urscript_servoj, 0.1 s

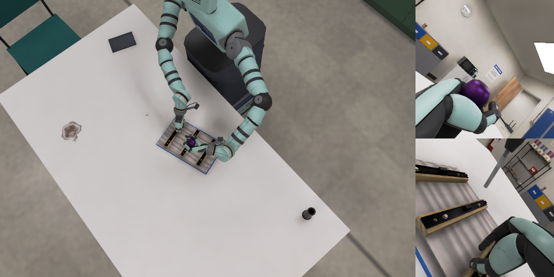R joints 100 -12 -79 42 71 -64 72, 523 271 37, 0 0 -100, 85 52 0, 7, tips 13 25 104, 13 54 105, 5 37 62. L joints 62 90 -74 75 19 75 123, 570 397 258, 3 -99 14, -99 -4 -11, 0, tips 29 -40 93, 17 -33 72, 4 -30 70. Torso joints 166. Base. Camera 832 984 1909, -19 -29 -94, -76 64 -5
servoj([1.7395, -0.2125, -1.3838, 0.7283, 1.2447, -1.1176, 1.2571]) # right
rq_move(232) # right
set_thumb([0.013, 0.025, 0.104]) # right
set_index([0.013, 0.054, 0.105]) # right
set_middle([0.005, 0.037, 0.062]) # right
servoj([1.0799, 1.5756, -1.2904, 1.3005, 0.3369, 1.3138, 2.1494]) # left
rq_move(255) # left
set_thumb([0.029, -0.040, 0.093]) # left
set_index([0.017, -0.033, 0.072]) # left
set_middle([0.004, -0.030, 0.070]) # left
set_torso([0.166])
set_base([0.000, 0.000, 0.0000])

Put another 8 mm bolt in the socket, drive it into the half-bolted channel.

servoj([1.7384, -0.2120, -1.3851, 0.7294, 1.2428, -1.1159, 1.2583]) # right
rq_move(231) # right
set_thumb([0.013, 0.025, 0.105]) # right
servoj([1.0816, 1.5771, -1.2902, 1.3019, 0.3347, 1.3113, 2.1493]) # left
set_thumb([0.029, -0.053, 0.087]) # left
set_index([0.017, -0.034, 0.056]) # left
set_middle([0.004, -0.032, 0.056]) # left
